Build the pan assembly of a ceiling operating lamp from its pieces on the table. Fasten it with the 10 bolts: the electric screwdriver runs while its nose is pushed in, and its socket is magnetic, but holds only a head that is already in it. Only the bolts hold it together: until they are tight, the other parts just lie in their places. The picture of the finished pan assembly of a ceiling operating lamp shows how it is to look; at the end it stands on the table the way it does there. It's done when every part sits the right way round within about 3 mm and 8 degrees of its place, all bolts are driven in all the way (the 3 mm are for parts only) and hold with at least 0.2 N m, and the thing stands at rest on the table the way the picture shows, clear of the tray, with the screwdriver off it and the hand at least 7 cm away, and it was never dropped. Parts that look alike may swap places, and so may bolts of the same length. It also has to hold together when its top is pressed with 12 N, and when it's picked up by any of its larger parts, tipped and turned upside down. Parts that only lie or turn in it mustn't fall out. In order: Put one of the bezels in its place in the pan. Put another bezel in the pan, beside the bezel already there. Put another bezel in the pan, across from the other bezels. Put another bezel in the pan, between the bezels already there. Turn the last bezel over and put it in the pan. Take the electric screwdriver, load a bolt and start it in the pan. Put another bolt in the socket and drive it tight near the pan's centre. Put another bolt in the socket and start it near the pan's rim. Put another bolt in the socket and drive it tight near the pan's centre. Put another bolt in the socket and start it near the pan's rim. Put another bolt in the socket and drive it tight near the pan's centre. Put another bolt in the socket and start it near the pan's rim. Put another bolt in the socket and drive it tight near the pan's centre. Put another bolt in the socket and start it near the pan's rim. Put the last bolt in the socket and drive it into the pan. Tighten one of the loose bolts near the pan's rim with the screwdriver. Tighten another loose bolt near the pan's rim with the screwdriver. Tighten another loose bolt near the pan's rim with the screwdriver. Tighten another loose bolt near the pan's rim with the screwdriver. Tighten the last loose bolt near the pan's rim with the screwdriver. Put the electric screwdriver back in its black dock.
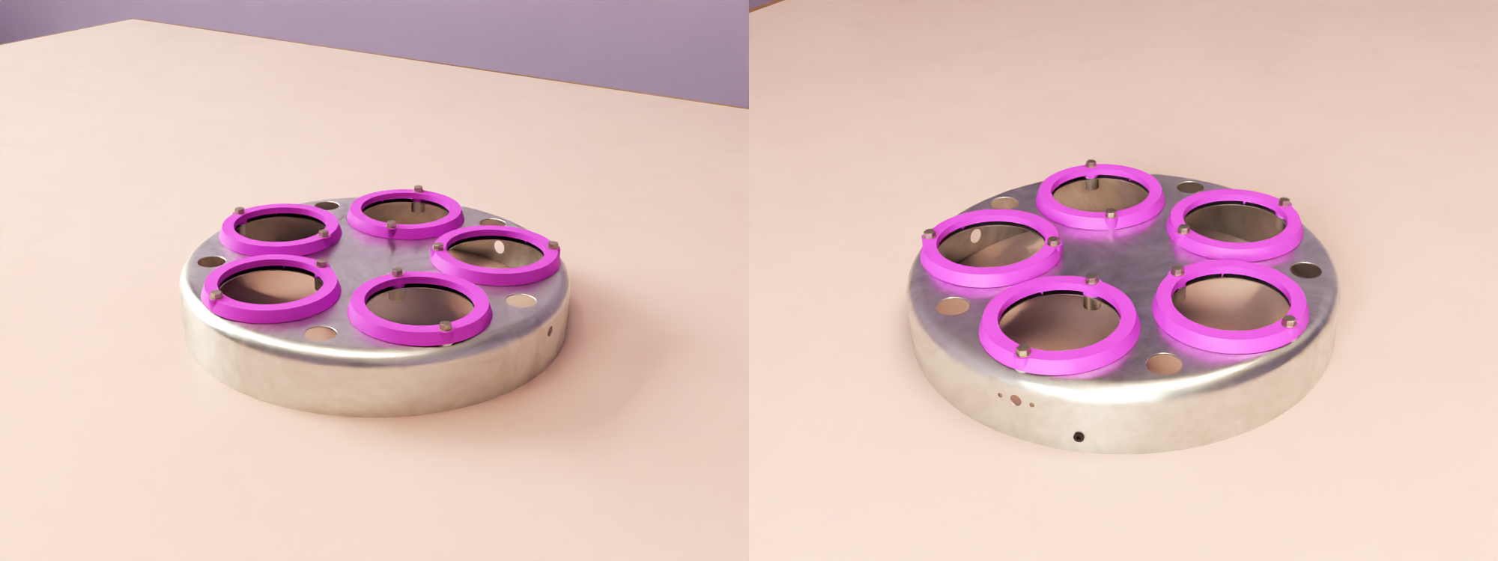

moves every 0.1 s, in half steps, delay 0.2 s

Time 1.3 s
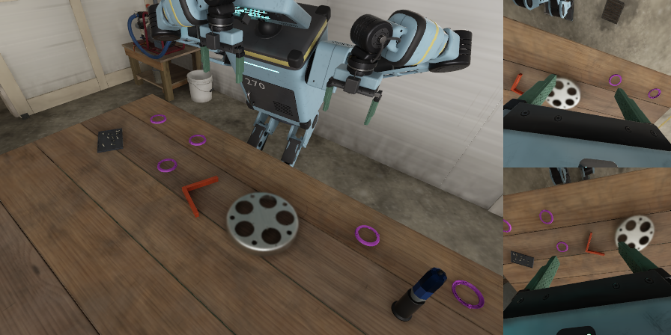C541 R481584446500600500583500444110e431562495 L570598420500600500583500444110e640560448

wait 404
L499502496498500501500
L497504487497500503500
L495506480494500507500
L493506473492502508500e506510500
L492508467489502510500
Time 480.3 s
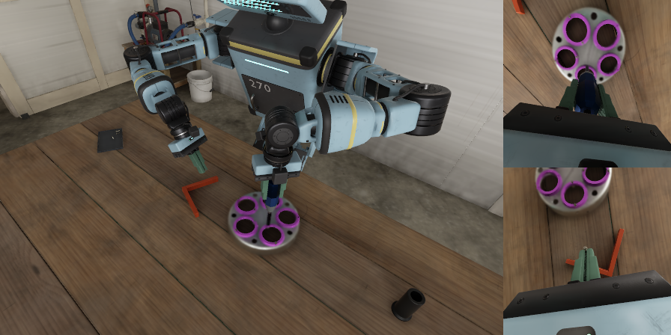C541 R466652416542586471444499417002e403596497 L518634375500600500598500520033e594571384

hold
hold
hold
hold
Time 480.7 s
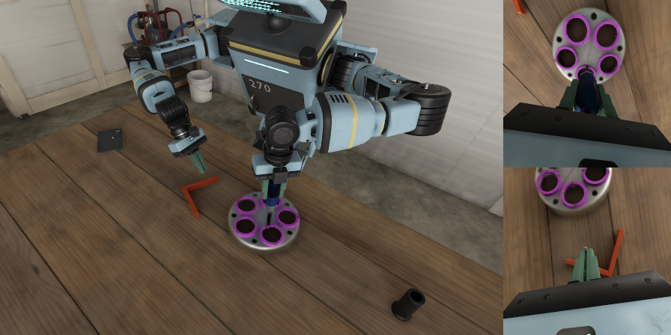C541 R466652416542586471444499417002e403596497 L518634375500600500598500520033e594571384

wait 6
L504500499501500502500
L512500493506500510500
L522502485513500520500
L530504479518500525500
L533508478520500528500
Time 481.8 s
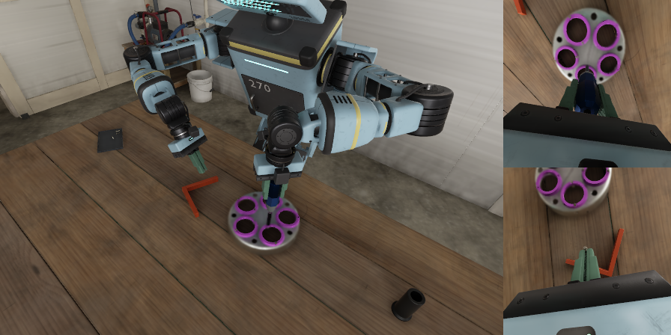C541 R466652416542586471444499417002e403596497 L519634375497600502598503520033e597572385

L535510478520500528500
L533512478518500527500
L530512479516500525500
L525510482511500520500
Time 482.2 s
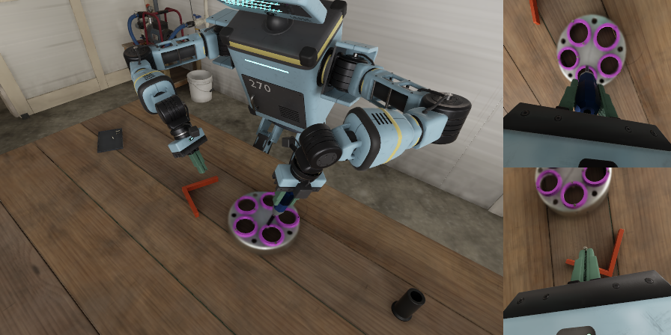C541 R466652416542586471444499417002e403596497 L526635370475595517595521521033e612578388

L518508488507500512500
L510504492506500508500
L508496494503500505500
L505486497
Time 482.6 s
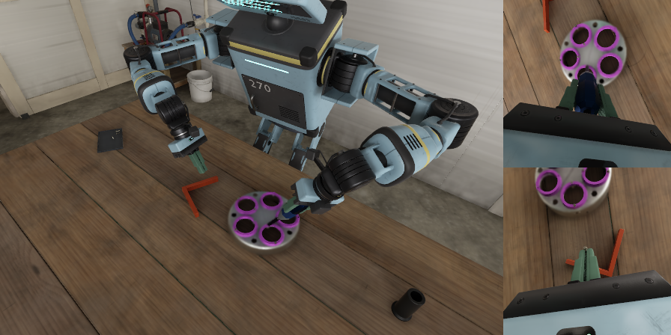C541 R466652416542586471444499417002e403596497 L532638366460588527591534524033e619583391

L499476502498502501500
L489470510498506501500e496484499
L477466519497508503500
L459464531495512505500
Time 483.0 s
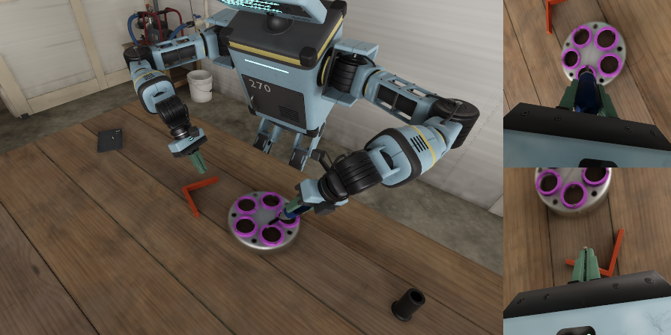C541 R466652416542586471444499417002e403596497 L533636366458587527590536524033e621583392

L443466545493516504500
L430462556490518506500
L424464563490520508500e453478482
L421466564490522508500
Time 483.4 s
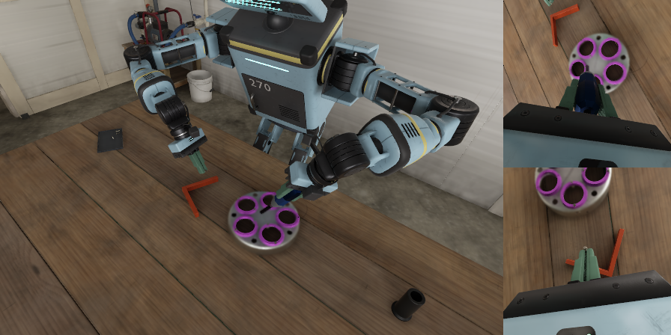C541 R466652416542586471444499417002e403596497 L524628372458587528591539514033e617580390

L419466566490522506500
R500500500 L419466564490522506500
L422468562490520508500e431474486
L425472559492520508500
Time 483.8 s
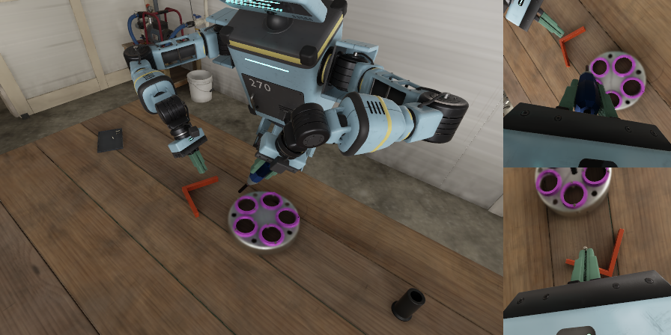C541 R466652416542586471444499417002e403596497 L507621386459587527590544496033e605576386

L433478553492516506500
L445488544495512505500
L460494533495510505500
L474500520497506503500e473492501
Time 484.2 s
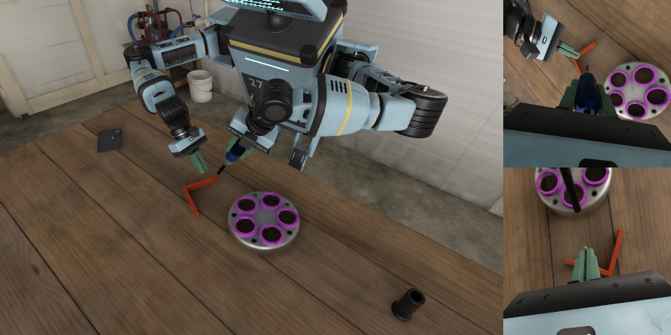C541 R466652416542586471444499417002e403596497 L491616399459587527586547481033e590572384

Re498504499 L485502511
L493502504e492496500
hold
L498488499499502502500
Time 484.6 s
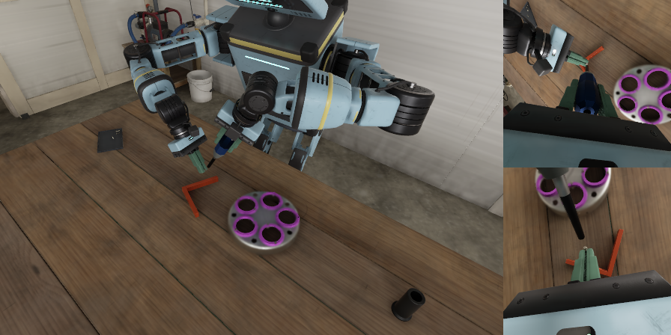C541 R466651415542586470444499417002e403595497 L484615404458587526584548475033e584571383

hold
hold
hold
hold
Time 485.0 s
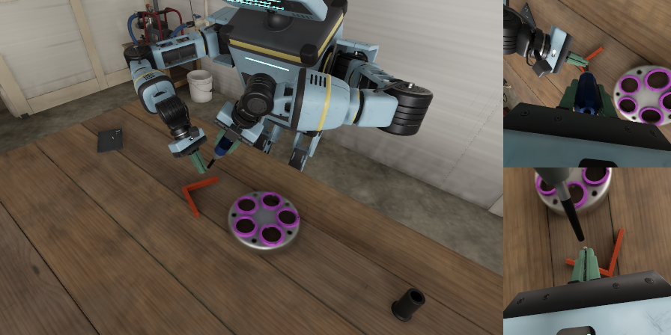C541 R466652416542586471444499417002e403596497 L484616404459587527584548475033e583570383

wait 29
R505492497
R510484494
R512480495
R509484496
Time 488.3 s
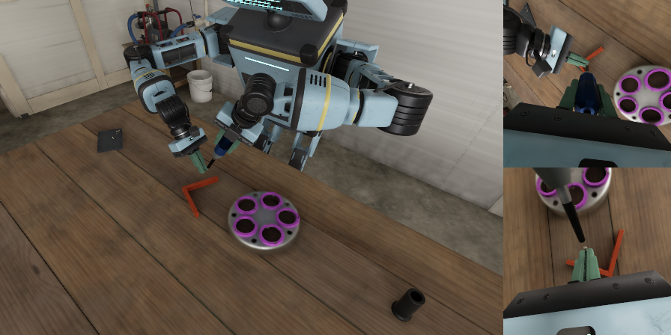C541 R467651415542586471444499417002e403595497 L484616404459587527584548475033e583570383

R505488497
R503490497
R502494499
hold
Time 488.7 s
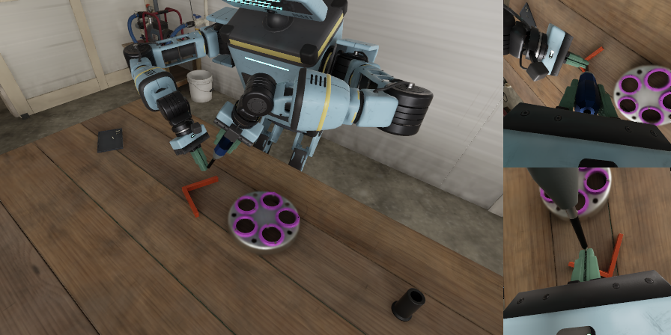C541 R468647414542586471444499417002e404594495 L484616404459587527584548475033e583570383

R502498501
hold
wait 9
R500498500 L500500500495508503500
L500500500485526509500
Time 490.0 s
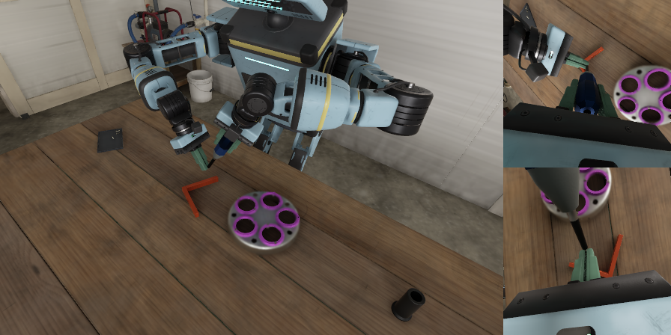C541 R469647414542586471444499417002e404593495 L484616404459587527584548475033e583570383

R500496500 L500500500480540513500
L500500500478546515500
L500500500478548515500
L499502502478546515500
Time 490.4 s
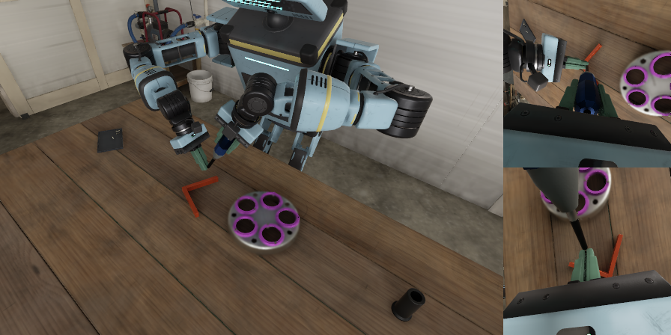C541 R469647414542586471444499417002e404593495 L484616404459587527573550453033e583572383

L499500502480536511500e500502500
R500500500 L500500500490520508500
hold
L500502500501500498500
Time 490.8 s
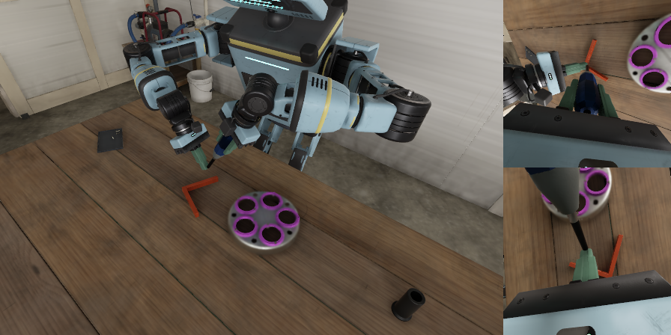C541 R469646414542586471444499417000e404593495 L484616404458587527549547427033e583574383

hold
hold
hold
L502498501
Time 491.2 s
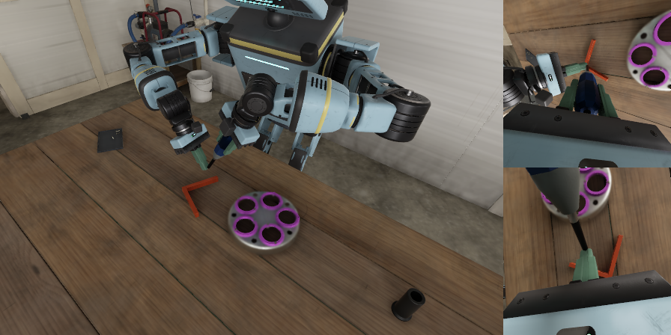C541 R469647414542586471444499417000e404593495 L484616404459587527549546426033e583574383

hold
hold
hold
hold
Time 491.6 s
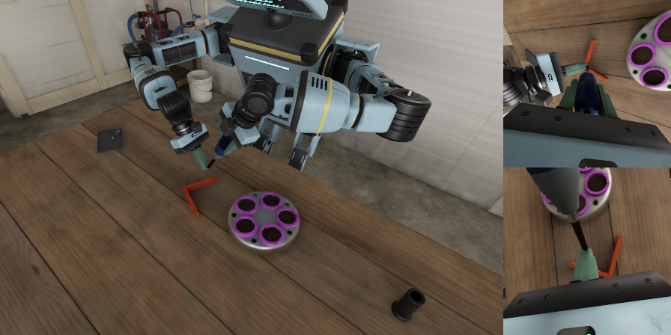C541 R469647414542586471444499417000e404593495 L484616404458587527549546426033e583574383

hold
hold
hold
L500498500
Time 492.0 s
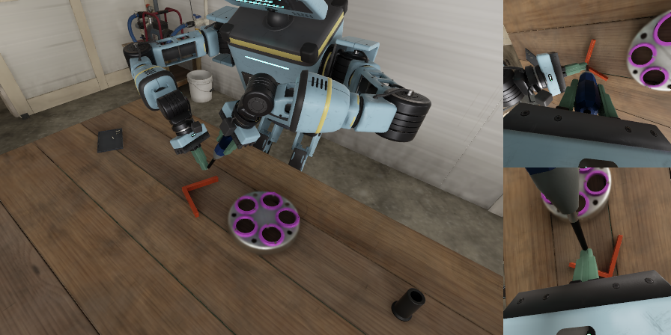C541 R469647414542586471444499417000e404593495 L484616404458587527549546426033e583574383

hold
hold
hold
hold
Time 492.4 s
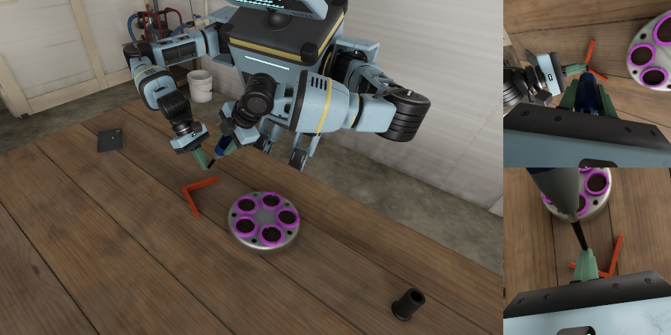C541 R469647414542586471444499417000e404593495 L484616404459587527549546426033e583574383

hold
hold
hold
L499500502
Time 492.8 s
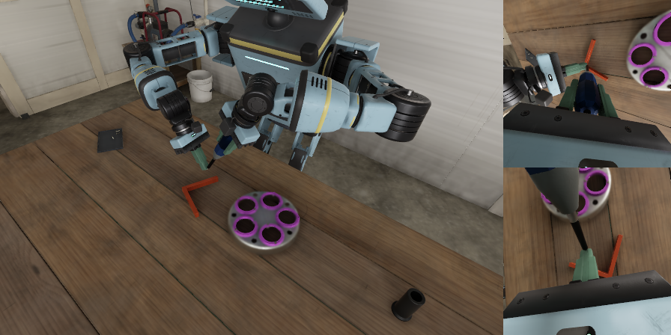C541 R469647414542586471444499417000e404593495 L484616404459587527549546426033e583574383

L500498500
hold
hold
R500502500500500500514
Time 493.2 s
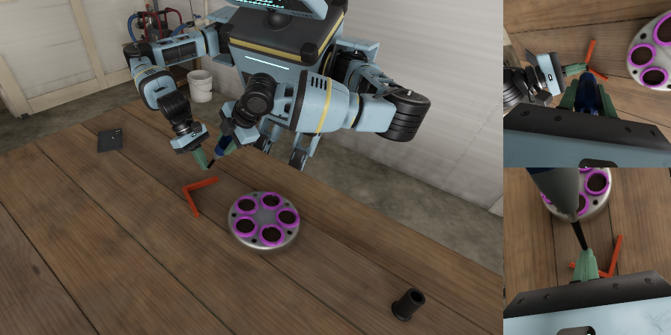C541 R469647414542586471444499417000e404593495 L484616404459587527549546426033e583574383

R502500501500500500510
hold
hold
R498498501 L502496501
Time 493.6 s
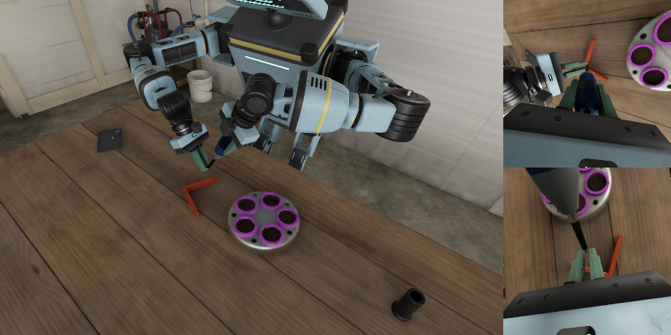C541 R469647414542586471444499417010e404593495 L484616404459587527549546426033e583574383

R495492503 L507492498
R487486509502504499500 L516490494501494498500
R479484517507510498504 L528492489502488492500
R464484526511522497500 L544496483504480485500
R447486536518536494500 L562498477506470479500e542480507
